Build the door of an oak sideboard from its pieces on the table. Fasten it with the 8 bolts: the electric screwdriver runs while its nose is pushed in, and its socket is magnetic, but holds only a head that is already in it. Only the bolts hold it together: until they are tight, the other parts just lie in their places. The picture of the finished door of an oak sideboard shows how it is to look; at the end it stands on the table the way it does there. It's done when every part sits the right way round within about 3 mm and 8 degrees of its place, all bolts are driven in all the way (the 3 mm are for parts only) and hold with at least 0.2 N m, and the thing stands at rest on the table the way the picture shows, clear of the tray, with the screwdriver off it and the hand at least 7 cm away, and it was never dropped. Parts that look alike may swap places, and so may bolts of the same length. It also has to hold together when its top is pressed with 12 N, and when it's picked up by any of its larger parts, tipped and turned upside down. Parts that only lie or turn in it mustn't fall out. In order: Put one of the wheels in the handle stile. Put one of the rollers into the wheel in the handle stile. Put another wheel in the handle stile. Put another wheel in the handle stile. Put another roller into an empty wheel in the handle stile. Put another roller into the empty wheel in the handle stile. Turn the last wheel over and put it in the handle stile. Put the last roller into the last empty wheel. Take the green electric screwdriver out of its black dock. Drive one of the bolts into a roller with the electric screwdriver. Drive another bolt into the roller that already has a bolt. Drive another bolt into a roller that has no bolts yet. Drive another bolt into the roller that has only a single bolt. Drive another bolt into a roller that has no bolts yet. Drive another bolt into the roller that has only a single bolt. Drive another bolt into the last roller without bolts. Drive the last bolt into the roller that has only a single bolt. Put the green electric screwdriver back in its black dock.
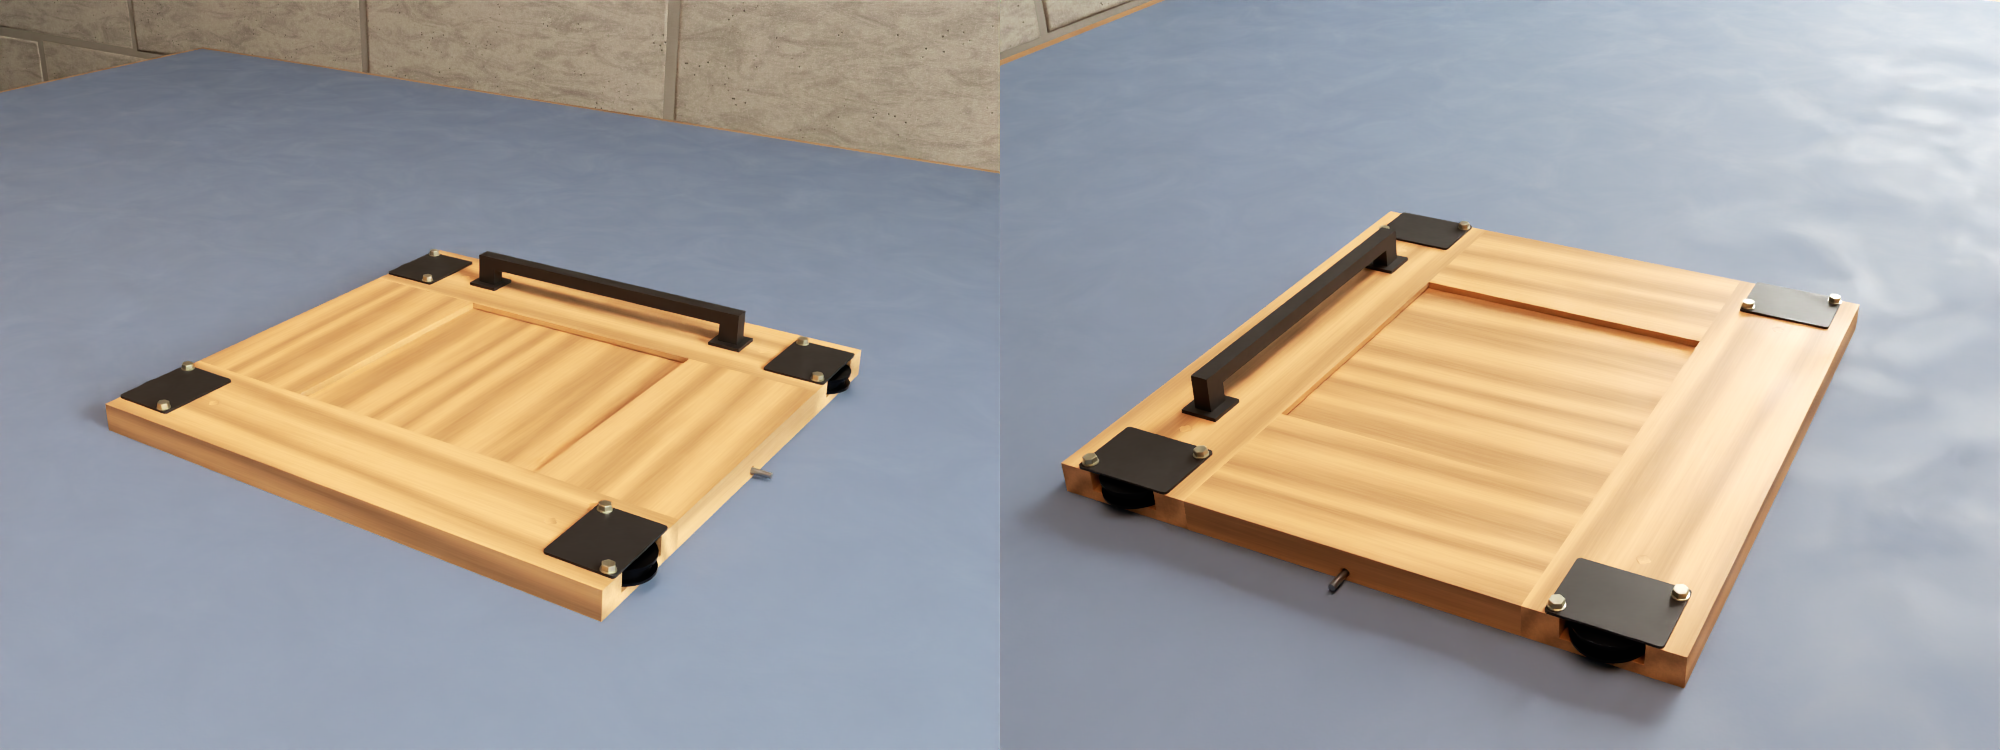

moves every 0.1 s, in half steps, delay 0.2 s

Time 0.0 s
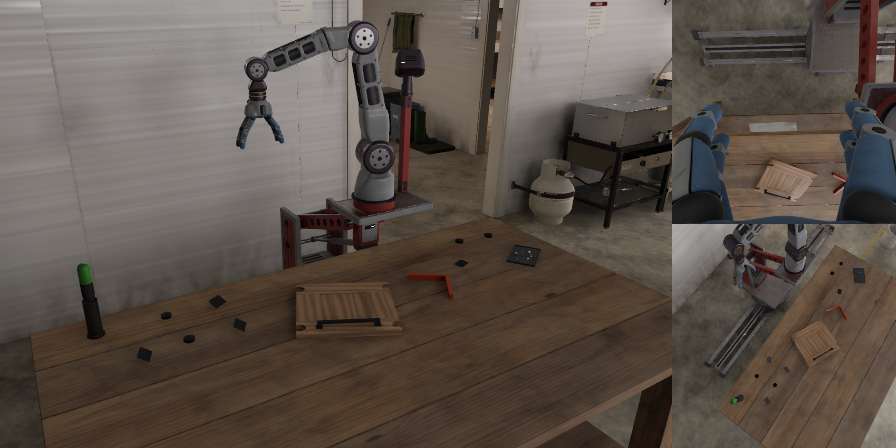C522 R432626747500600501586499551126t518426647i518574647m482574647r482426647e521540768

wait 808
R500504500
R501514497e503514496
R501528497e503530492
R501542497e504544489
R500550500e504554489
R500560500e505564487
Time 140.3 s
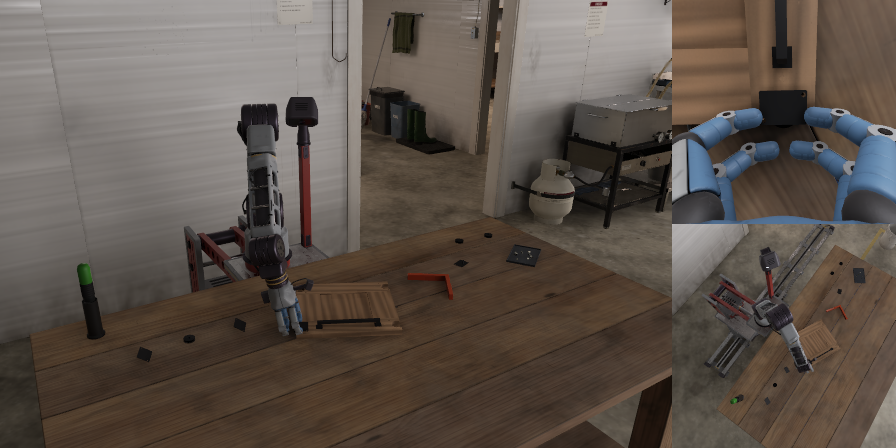C522 R471717586524597502508500400038t518472631i518527631m482513627r482487627e446588650

R501504502500500500500i500488496
hold
hold
hold
hold
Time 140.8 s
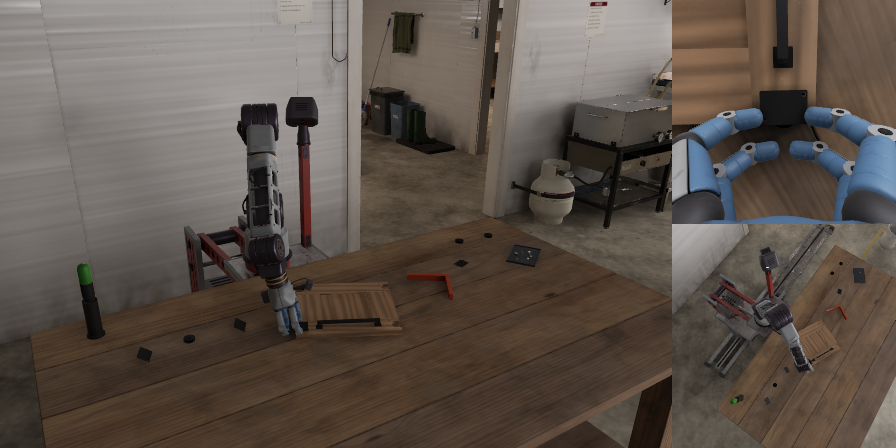C522 R471717586524597501508499400038t518473631i518528631m482513627r482487627e446588650

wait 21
R500500500
R500496500
hold
hold
Ri500488495
hold
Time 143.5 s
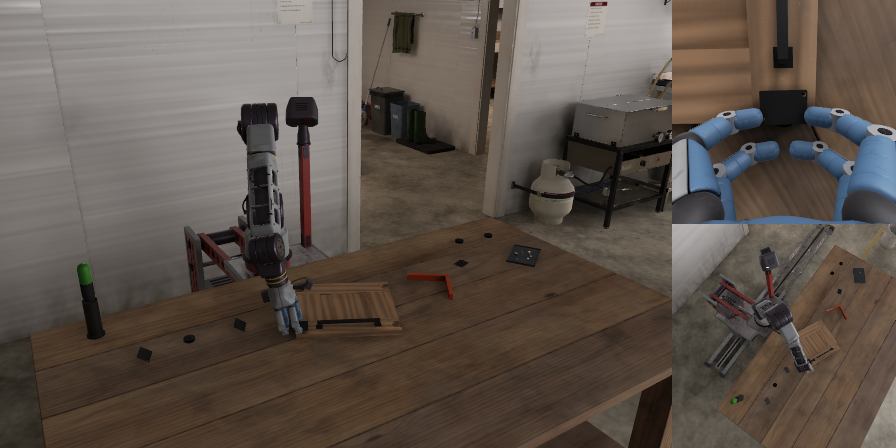C522 R471717586524597502508500400038t518473631i518527632m482513627r482487627e446588650

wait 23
R500500500498502501500
hold
R501502502499500503500
hold
R500502500
hold
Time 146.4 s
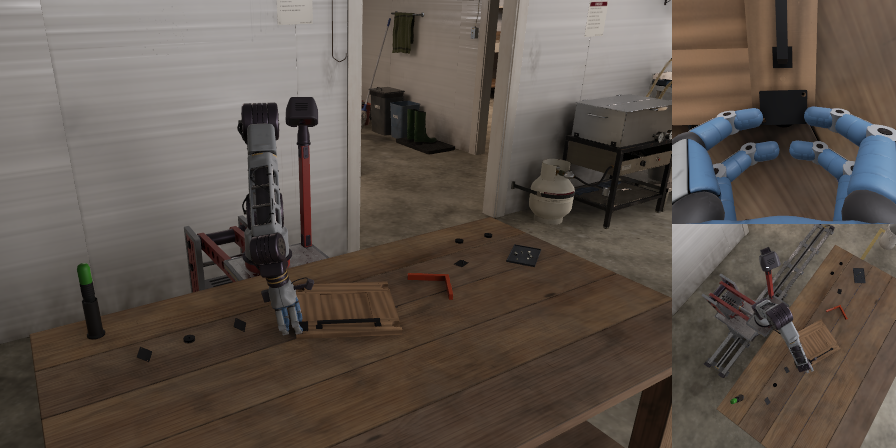C522 R471717586523597501508499400038t518473631i518527632m482513627r482487627e447588651

hold
R497500499
R499500498
hold
R502502499
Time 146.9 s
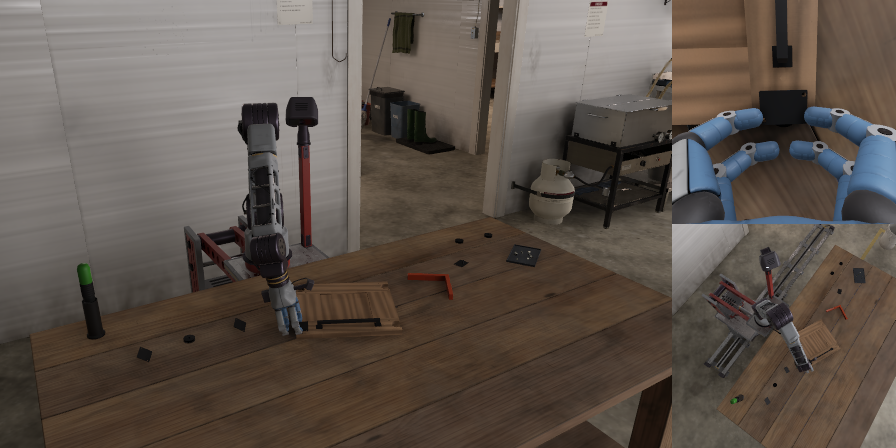C522 R471717586523597501508499400038t518473631i518527632m482513627r482487627e447588651

hold
hold
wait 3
R500502500
R500504500
hold
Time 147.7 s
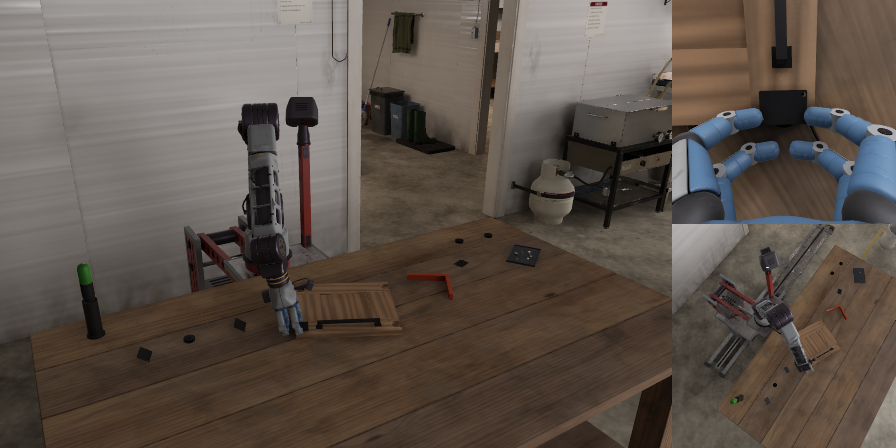C522 R471717586523597501508499400038t518473631i518527631m482513627r482487627e447588650

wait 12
Rt500507498
hold
hold
hold
hold
hold
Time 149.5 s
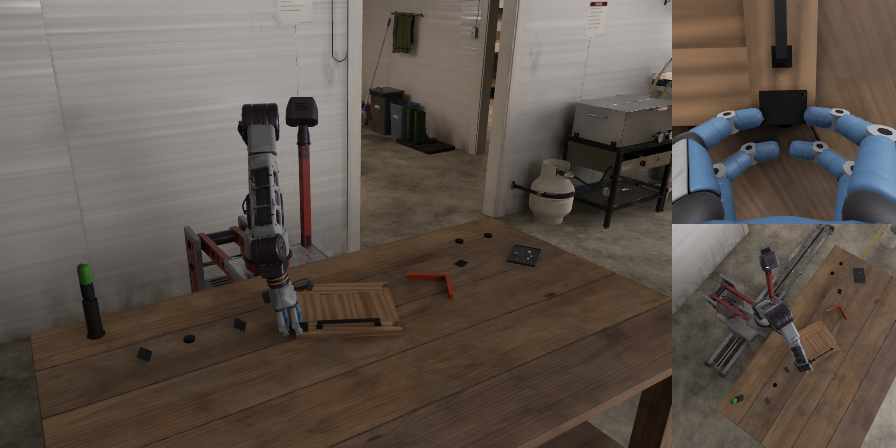C522 R471718586523597501508499400038t518472631i518527631m482513627r482487627e447588650

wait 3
Rt500507497
hold
Rt500506498i500490496
Rt500502499i500496499
Rt500500501i500501500
Rm500501500r500499500
Rt500499502m500502500r500498500
Rt500498503i500502500
Rt500497505i500503500m500503500r500497500
hold
Rt500496504
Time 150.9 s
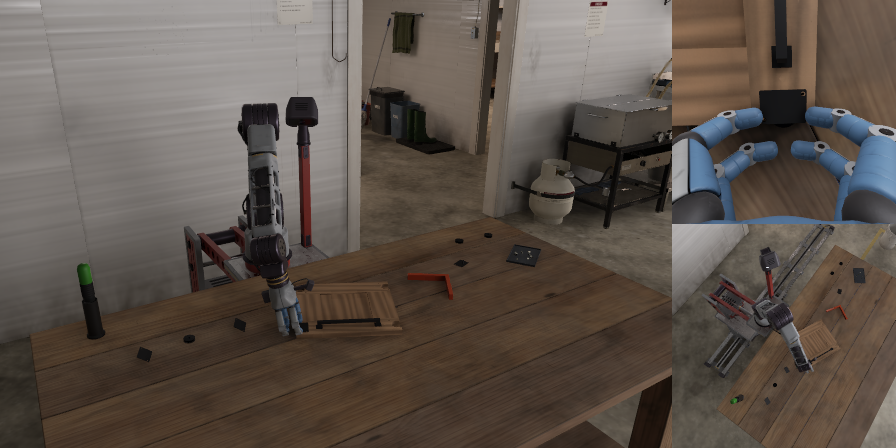C522 R471717586523597501508499400039t518473632i518528631m482514627r482485627e447588650

Rt500496502
Rt500497501
Rt500497500
Rt500498499
R500504500t500497499
hold
Rt500496500
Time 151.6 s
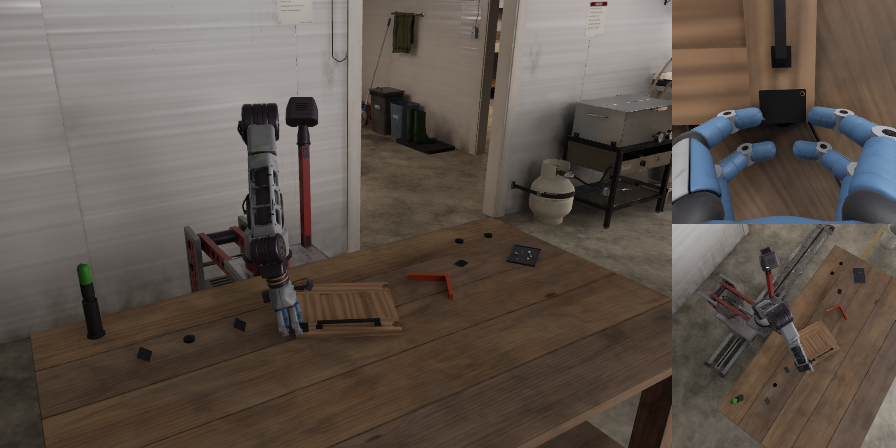C522 R471717586523597501507499400042t518472633i518531631m482517627r482483627e447588650

hold
hold
Rt500498501
hold
hold
hold
hold
hold
hold
hold
hold
Rt500499501
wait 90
R500498500
R500490500
R495482498t500501500i500498500m500498500r500502500
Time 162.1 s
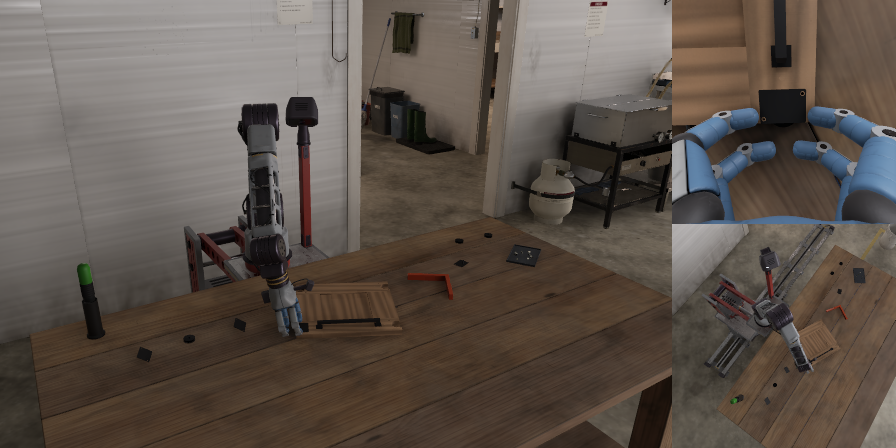C522 R471717586523597501508499400046t518469632i518531631m482517627r482483627e447588650

R485478496t500500501i500499500m500504502r500496502
R468480493499500503500i500499499m500508502r500492502
R449484491501500506500t500499499m500512502r500488502
R428490488500500509500t500500498
R412492487500500509500t500501498m500506501r500494501
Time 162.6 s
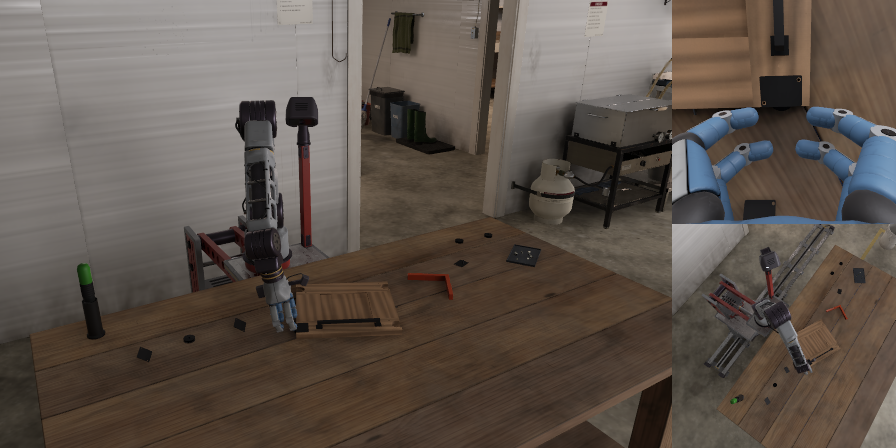C522 R466713585522598500508499400045t518468633i518529631m482521629r482479629e445586653

R405494486500500509500
R402496485499500512500t500502499
R403500487499500512500t500502499
R403500487501500511500t500502500
R403502487501500511500
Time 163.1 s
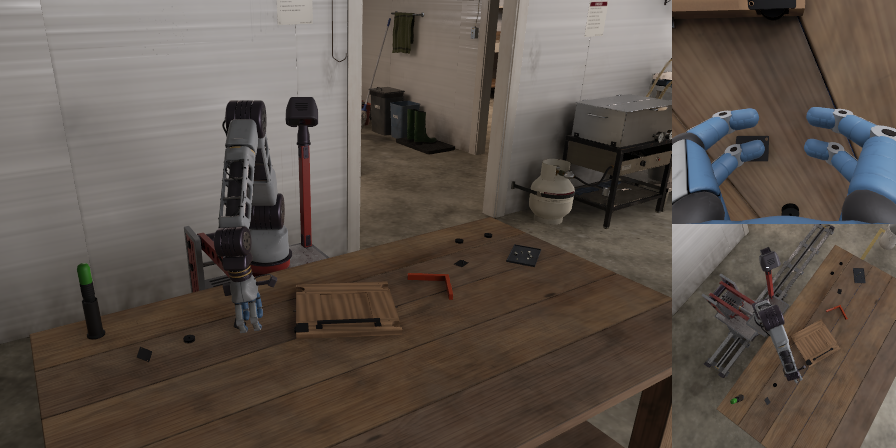C522 R441711582513599500508499400044t518470630i518529631m482529630r482471630e437586653

R405504486499500512500
R412508487499500512500
R422508486500500509500
R435510489500500509500
R447512492499500507500
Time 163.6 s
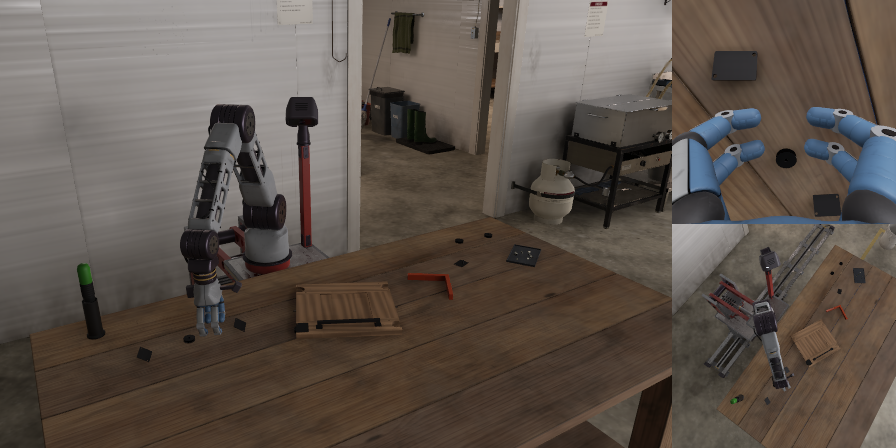C522 R416712578504600500508500400042t518471631i518529631m482529630r482471630e428588650

R463516496500500504500
R481518498
R493514499499500503500
hold
hold
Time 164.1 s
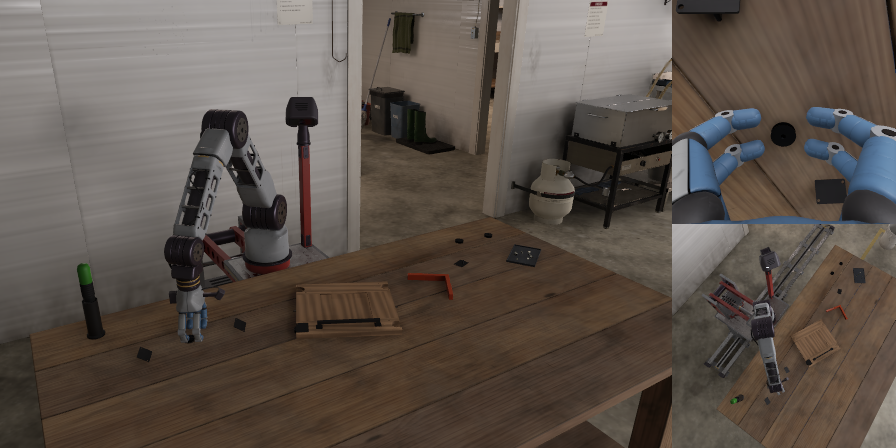C522 R405716577501600500508500400042t518471631i518529631m482529630r482471630e422592646

hold
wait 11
R500504500
R500512500
R502516499
R502514499500502500500
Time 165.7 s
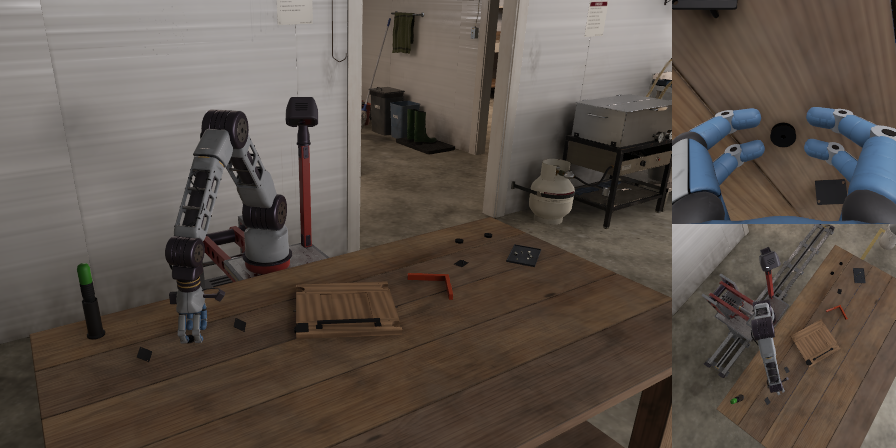C522 R405717577500600500508500400042t518471631i518529631m482529630r482471630e422592646

R501510502
hold
R500500500
Rt500501500i500499500m500499500r500501500
Rt500504500i500495500m500496500r500504500
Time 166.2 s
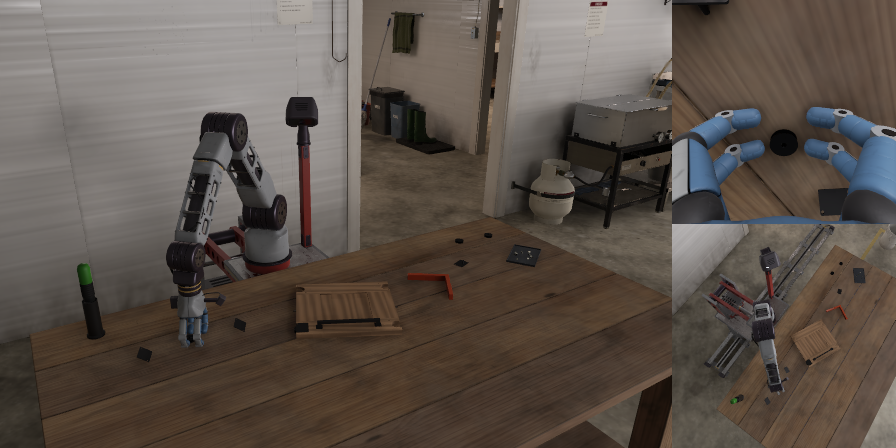C522 R405720577500600500507500400042t518471631i518529631m482529630r482471630e422593645

Rt500502499i500497499m500497499r500503499
Rt500503498i500495498m500495498r500505498
Rt500503499i500496499m500495499r500505499
Ri500496499
Rt500502500i500497500m500497500r500503500
Rt500499502i500502502m500502502r500498502
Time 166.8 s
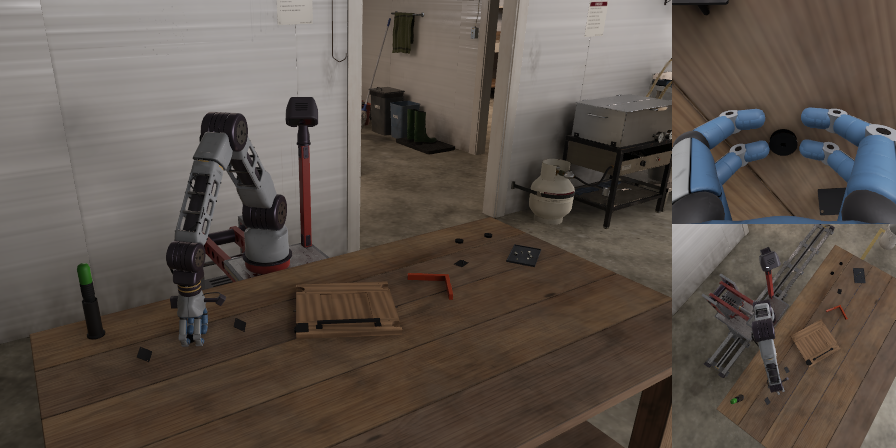C522 R405720577500600500507500400031t518476629i518523629m482523629r482477629e422593645

Ri500501502m500501502r500499502
Rt500499501i500501501m500501501r500499501
Rt500503499i500496499m500496499r500504499
Rt500505498i500494498m500494498r500506498
Ri500494498m500494498r500506498
hold
Rt500501500r500504499
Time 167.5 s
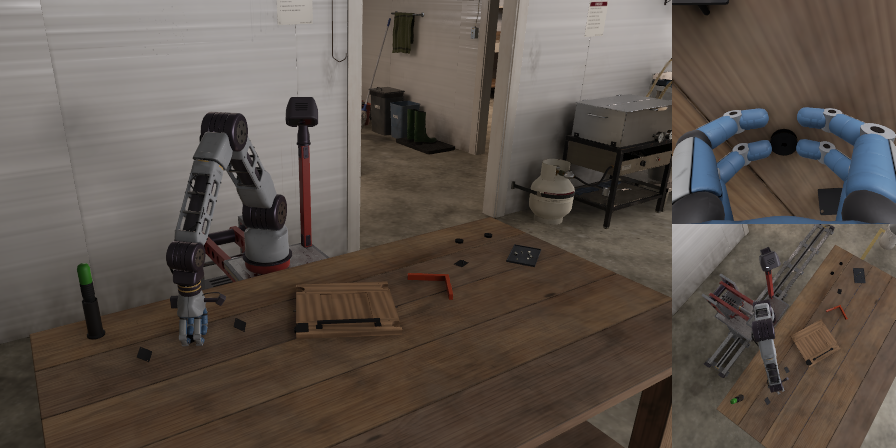C522 R405720577500600500507500400024t518479630i518519629m482520630r482479630e422593645

hold
Ri500499500
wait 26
R500500500
R500490500
R502480499m500496499
R509472500
R524470504
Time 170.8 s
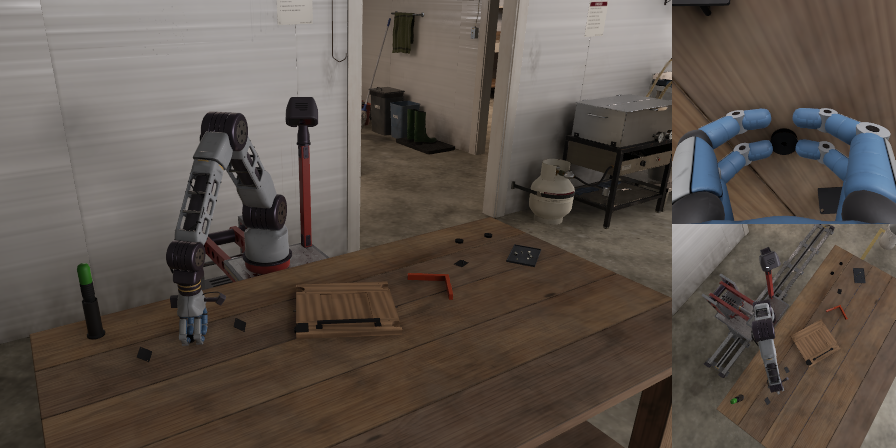C522 R405719577500600500507500400019t518481629i518516629m482520630r482480630e422593645

R545470507
R566472508
R582472510
R591474510
R596478512
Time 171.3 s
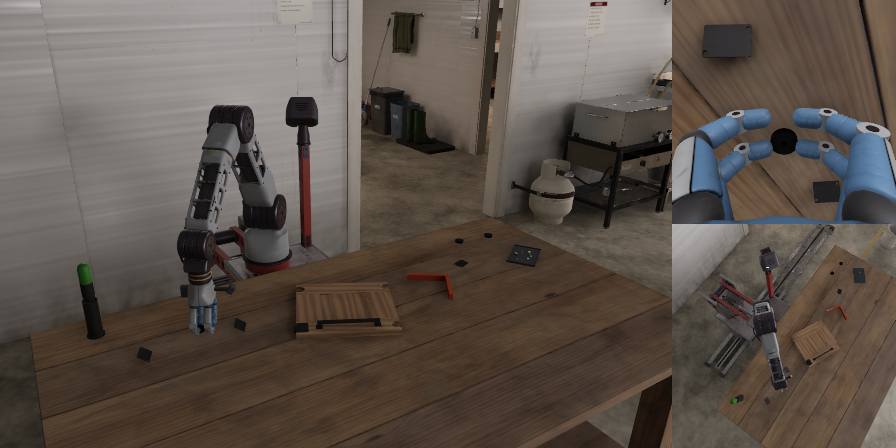C522 R414711578500600500507500400019t518481629i518516629m482520630r482480630e428588650

R601480512
R603480511
R602484509
R600484510
R599482513
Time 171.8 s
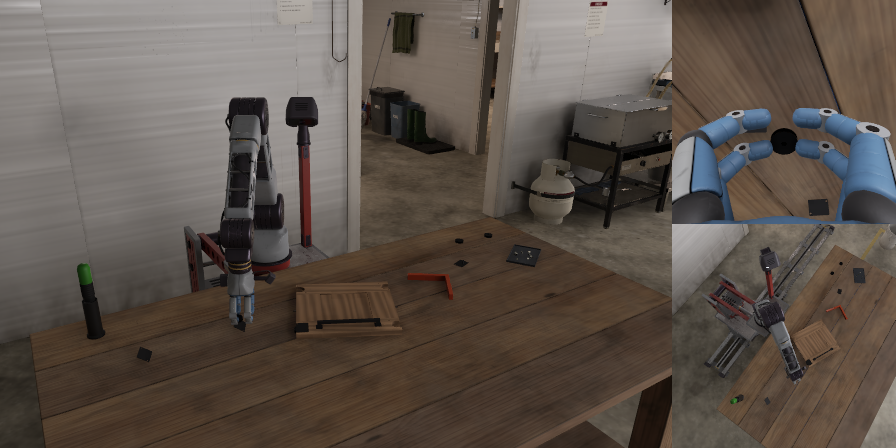C522 R441705581499600500507500400019t518481629i518516629m482519630r482480630e439584656

R599486513502500499500
R599494513
R598498511
R599498513
R601500512
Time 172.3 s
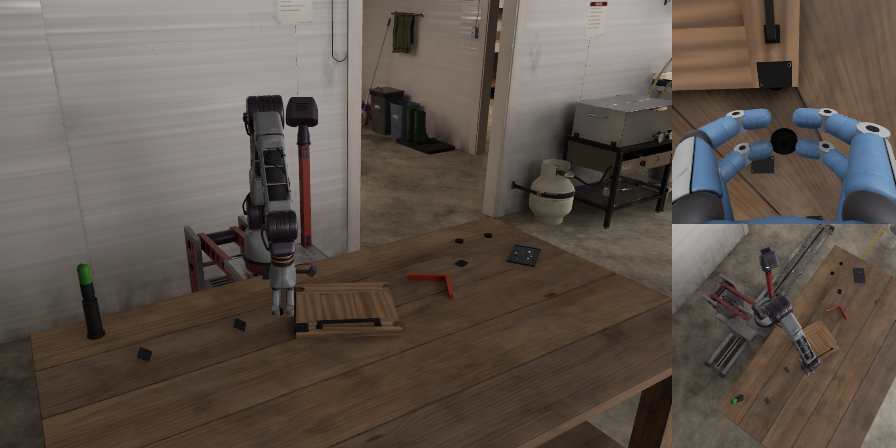C522 R468702583499600500507500400019t518481629i518516629m482519630r482480630e450584658

R603502511
R604504513
R604504513
R602508513
R601512516
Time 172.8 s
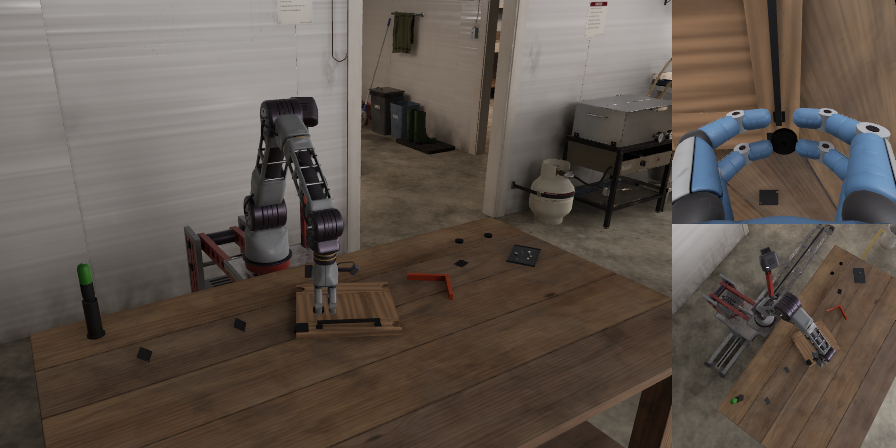C522 R496702586499600500507500400019t518481629i518516629m482519630r482480630e462587657

R598514515
R597514513
R598516511501498497500
R598516511
R587520510
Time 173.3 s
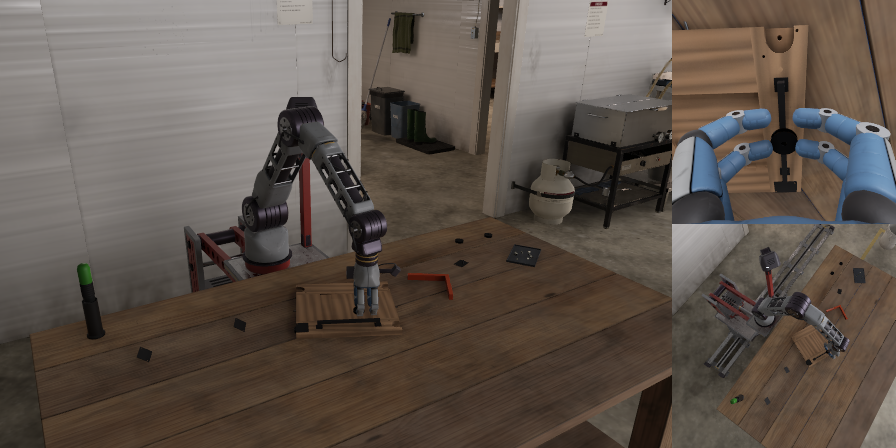C522 R520704589499600500507500400019t518481629i518516629m482519630r482480630e476593655

R573522509
R556526506
R539528503
R521526501
R507520501
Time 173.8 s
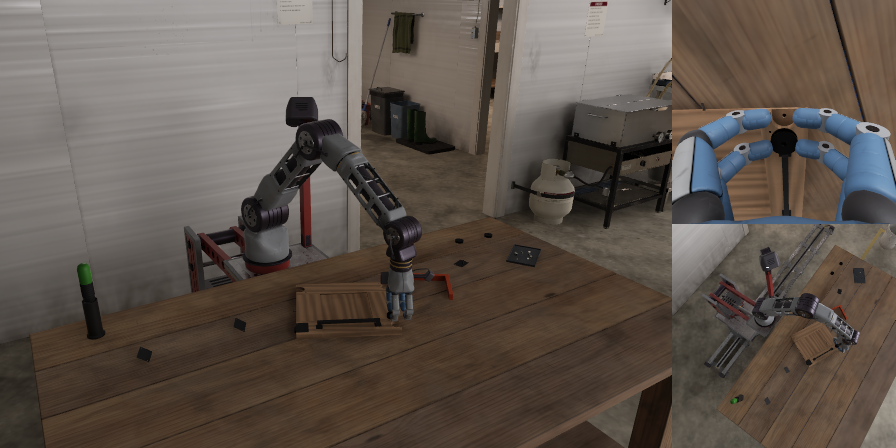C522 R545710592499600500508500400019t518481629i518516629m482519630r482480630e489602652

R500512500
hold
hold
R500500500
hold
